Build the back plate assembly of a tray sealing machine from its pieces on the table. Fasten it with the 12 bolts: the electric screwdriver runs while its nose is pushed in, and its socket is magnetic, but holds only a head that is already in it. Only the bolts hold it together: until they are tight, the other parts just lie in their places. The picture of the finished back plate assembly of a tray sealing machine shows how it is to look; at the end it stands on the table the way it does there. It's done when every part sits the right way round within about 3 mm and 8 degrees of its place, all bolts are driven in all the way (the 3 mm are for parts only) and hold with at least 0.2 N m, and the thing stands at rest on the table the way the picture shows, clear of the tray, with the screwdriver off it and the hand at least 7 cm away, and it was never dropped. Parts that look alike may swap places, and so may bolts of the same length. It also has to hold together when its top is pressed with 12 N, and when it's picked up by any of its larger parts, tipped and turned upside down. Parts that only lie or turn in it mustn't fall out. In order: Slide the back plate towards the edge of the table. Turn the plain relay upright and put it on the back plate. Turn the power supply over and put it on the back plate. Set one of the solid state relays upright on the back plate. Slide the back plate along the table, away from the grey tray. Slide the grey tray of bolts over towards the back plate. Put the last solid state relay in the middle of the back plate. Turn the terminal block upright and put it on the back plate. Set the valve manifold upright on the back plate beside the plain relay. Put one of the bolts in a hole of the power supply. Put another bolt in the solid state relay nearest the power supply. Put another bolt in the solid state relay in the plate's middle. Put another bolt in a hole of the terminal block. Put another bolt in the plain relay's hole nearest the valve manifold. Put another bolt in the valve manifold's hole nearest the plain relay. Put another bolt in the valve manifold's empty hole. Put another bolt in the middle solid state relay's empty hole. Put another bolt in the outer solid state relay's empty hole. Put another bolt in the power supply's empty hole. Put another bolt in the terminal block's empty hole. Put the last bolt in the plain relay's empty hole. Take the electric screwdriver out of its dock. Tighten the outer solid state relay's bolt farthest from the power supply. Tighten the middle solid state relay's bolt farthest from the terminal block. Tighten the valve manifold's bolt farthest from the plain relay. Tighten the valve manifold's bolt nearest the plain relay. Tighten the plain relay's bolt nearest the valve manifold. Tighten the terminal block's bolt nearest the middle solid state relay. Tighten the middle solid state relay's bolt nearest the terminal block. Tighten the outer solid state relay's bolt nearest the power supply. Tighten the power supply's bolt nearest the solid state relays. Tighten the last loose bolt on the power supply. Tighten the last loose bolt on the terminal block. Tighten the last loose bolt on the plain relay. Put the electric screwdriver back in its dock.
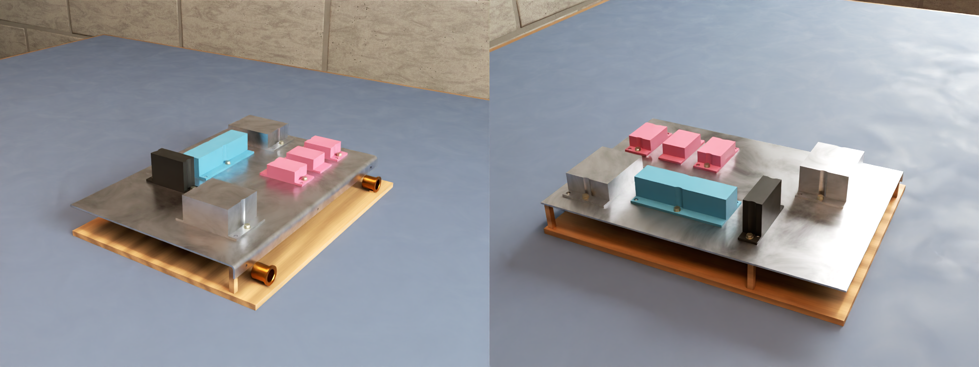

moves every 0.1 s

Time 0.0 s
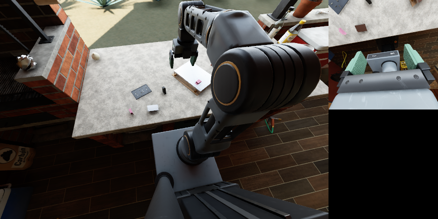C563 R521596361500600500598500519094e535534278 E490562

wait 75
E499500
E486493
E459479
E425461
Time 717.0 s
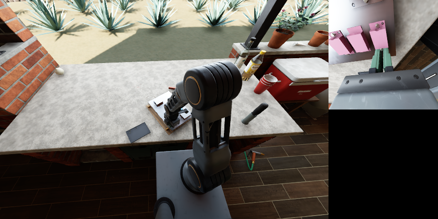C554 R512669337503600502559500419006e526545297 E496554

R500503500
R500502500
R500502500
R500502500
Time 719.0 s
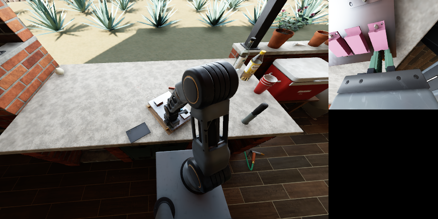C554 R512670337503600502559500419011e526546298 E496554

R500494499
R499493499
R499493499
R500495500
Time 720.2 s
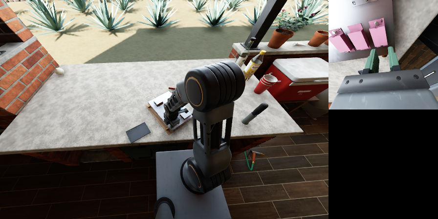C554 R512667337503600502559500419026e527544295 E496554

hold
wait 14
R500499500
R500497500500499500500
R498495500500496501500
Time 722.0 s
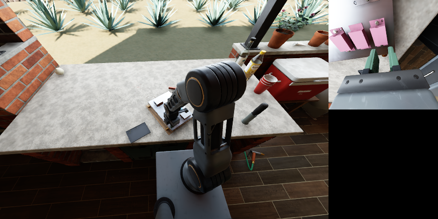C554 R512666337503600502559500420026e527544295 E496554

R496494499499491502500
R494493498497483503508
R491494497495475504500
R488496496493469505500
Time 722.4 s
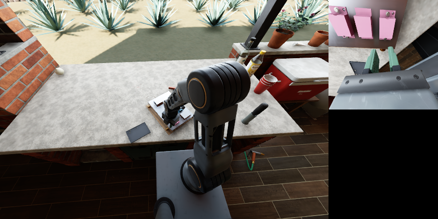C554 R509663336499600498577500436026e528543293 E496554

R487498496492465505500
R487499497492463504500
R487500498491462502500
R487500499491462501500
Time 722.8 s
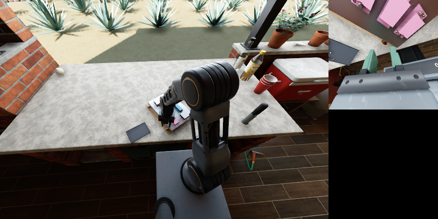C554 R503663334500598482600499493034e525545297 E496554

R486500500490463500500
R486499501491463499500
R486499501491463498500
R487499502491463496500
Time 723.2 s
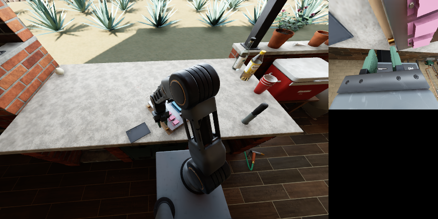C554 R497663334512595473591500541034e518550301 E496554

R486500503492463495500
R485500503493463494500
R485500504494463493500
R484500505496463492500
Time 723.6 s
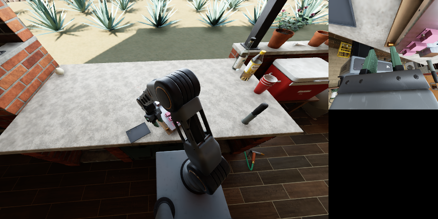C554 R490662336539590478548500588034e509555303 E496554

R483501505497463492500
R481501504498463491500
R481502504499463491500
R481504504500463491500
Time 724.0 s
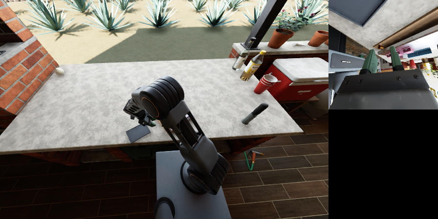C554 R483663338555583499501500600034e499559300 E496554

R480504504501463491500
R479505503503463491500
R478504503504463492500
R478505503505463492500
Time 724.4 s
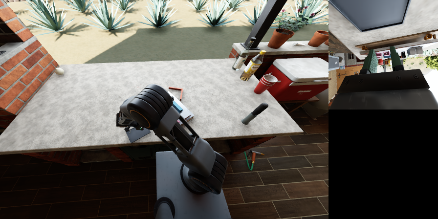C554 R473665339555574539441501581034e491562294 E496554

R479505502507463493500
R478504501507463495500
R478503500508463496500
R478504500509463496500
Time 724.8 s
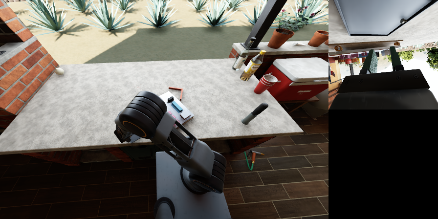C554 R463667340529564572407500537034e487562287 E496554

R478504499509462497500
R478504500509463499500
R479504499509464501500
R481506498508467502500
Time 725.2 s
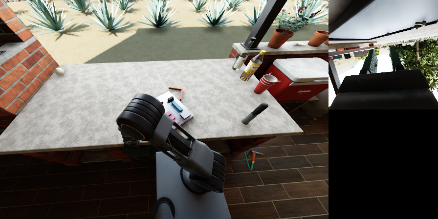C554 R454669339486553584401501483034e486563286 E496554

R485507498506473502500
R489507499505480502500
R494506500503488502500
R498505500501495501500
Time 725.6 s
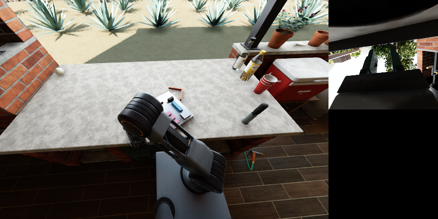C554 R449672338464547580409501459034e485566290 E496554

hold
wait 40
R500500500500500500478
R500500500500499500500
R500502500500497500500
